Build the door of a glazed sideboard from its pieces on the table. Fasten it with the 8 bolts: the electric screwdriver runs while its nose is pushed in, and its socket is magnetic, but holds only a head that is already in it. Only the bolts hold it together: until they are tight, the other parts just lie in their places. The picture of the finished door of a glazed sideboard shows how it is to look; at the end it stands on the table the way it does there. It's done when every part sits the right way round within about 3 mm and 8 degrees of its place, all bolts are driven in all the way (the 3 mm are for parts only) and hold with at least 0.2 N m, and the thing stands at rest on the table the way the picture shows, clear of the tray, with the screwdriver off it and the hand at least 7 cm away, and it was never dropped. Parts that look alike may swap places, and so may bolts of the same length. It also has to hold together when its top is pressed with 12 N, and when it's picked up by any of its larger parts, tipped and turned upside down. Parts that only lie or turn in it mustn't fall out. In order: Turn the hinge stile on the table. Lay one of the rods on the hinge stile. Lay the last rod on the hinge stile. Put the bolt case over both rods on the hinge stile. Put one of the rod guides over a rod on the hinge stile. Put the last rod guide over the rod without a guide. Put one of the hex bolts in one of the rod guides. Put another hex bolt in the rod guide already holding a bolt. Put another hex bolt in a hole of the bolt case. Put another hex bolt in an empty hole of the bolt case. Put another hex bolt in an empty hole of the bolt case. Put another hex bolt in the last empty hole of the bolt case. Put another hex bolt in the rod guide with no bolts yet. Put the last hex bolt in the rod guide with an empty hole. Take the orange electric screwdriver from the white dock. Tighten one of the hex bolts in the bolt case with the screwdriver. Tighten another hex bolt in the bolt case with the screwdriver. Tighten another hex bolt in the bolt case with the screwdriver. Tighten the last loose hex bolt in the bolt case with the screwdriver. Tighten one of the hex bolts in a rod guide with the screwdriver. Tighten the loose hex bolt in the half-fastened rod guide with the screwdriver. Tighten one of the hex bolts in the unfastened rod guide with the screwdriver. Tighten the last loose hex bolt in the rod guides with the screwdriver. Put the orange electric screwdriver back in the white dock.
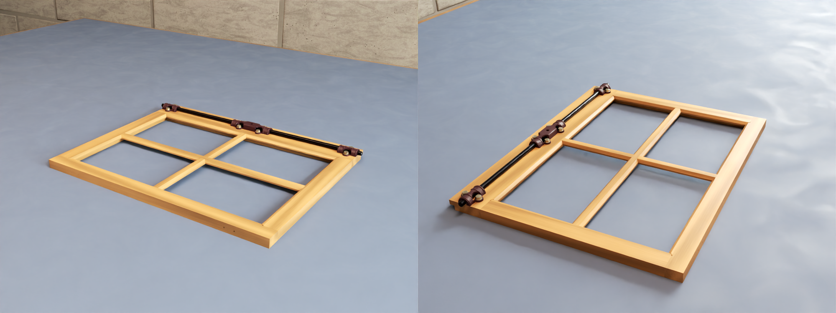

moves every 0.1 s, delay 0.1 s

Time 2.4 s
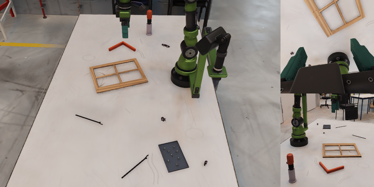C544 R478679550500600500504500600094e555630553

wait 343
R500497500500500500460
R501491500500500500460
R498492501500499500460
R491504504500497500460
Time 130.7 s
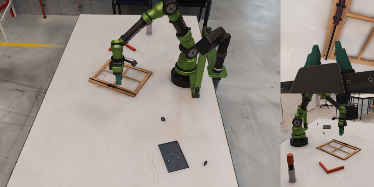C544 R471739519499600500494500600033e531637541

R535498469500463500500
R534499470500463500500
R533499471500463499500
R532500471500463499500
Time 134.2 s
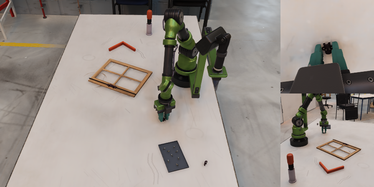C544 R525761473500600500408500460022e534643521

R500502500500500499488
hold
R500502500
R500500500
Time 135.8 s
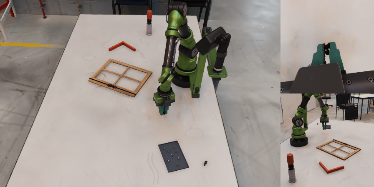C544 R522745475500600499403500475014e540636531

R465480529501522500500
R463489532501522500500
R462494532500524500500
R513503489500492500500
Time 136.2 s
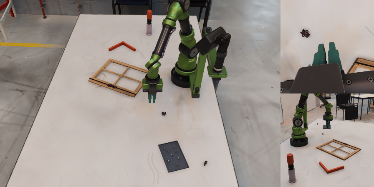C544 R506739488500600499400500509010e541634538

hold
hold
hold
hold
hold
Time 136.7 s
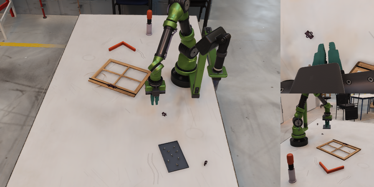C544 R513740482500600500400500493010e541634536

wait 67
R500497500500500500523
R500490500
R504488499500495500500
R512493499500486500500
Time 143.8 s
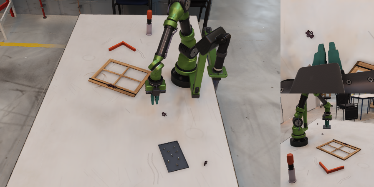C544 R514737482500600500400500492015e543633537

R521504499500477500500
R528520500500472500500
R527530501500473500500
R520531500500480500500
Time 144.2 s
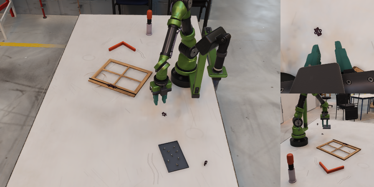C544 R523742482500600500409500458033e543634536

R511526499500487500500
R504519499
R500512500
R499505500500500500500
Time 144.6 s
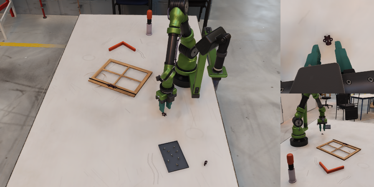C544 R527752481500600500417500444033e539636531

hold
hold
hold
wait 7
R500504500500500500489
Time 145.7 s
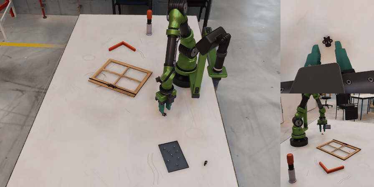C544 R527753481500600500417500444033e539637531

R500510500
R500513500
R500513500
R500512500
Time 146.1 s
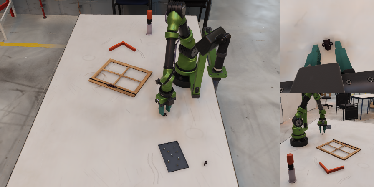C544 R527758481500600500417500444033e536639528

R500510500
R500507500
R500503500
hold
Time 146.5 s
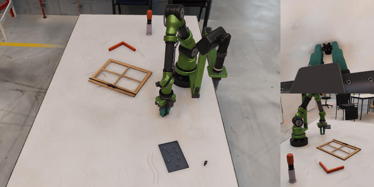C544 R527761481500600500417500444022e535640526

hold
hold
hold
hold
hold
R500501500500500500488
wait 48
R500499500
R500493500
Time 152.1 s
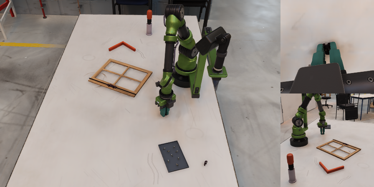C544 R527761481500600500417500444015e535640526

R501482501500502500500
R500470501500506500500
R495464504500511500500
R485464510500518500500
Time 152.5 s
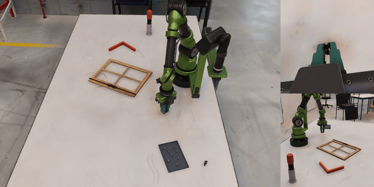C544 R527751482500600500414500449015e541635533

R475469516500522500500
R465478522500524500500
R459486526500525500500
R458491527500526500500
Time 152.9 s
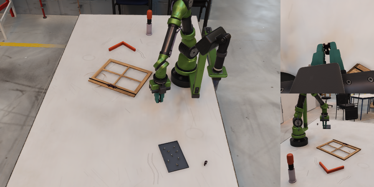C544 R515739489500600499402500481015e546632541

R458493527501527500500
R459495528501528500500
R459496529500529501500
R458496529500530501500
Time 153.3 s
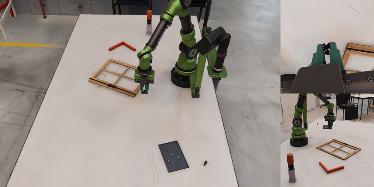C544 R497736502500600500402500522014e542633544

R458496529500531500500
R458497529500531500500
R458499528501531501500
R458501528501531501500
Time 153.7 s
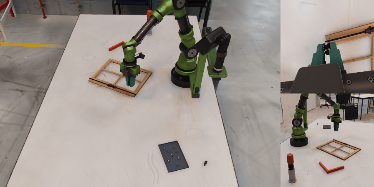C544 R478735514500600500423500564014e535635544

R457502529500531500500
R457504529500531500500
R457505528500530501500
R458504526500529501500
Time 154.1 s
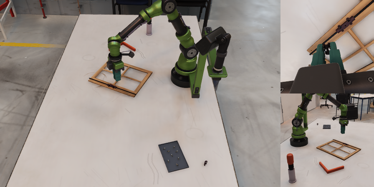C544 R460736527500600500460500592014e523641545

R459503526500529500500
R458503528501527500500
R457505529501526501500
R458508528500524501500
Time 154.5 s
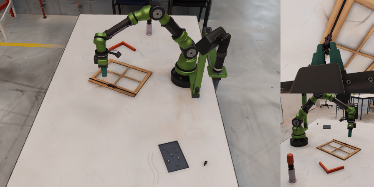C544 R441738539501600501502499600014e510651545

R460513526500523501500
R464518522500522501500
R472523517500519501500
R486527510500513501500
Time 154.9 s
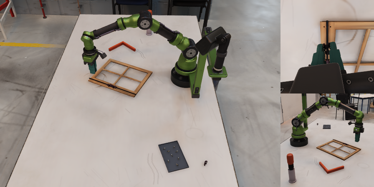C544 R425744549501600501536499593014e498665548

R496527503500508501500
R499521501500504500500
R500513500
R500505500
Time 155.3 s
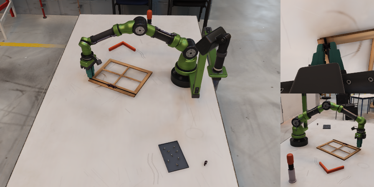C544 R422754551501600501546499589014e495670548

hold
hold
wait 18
R500502499
R500504498499501501500
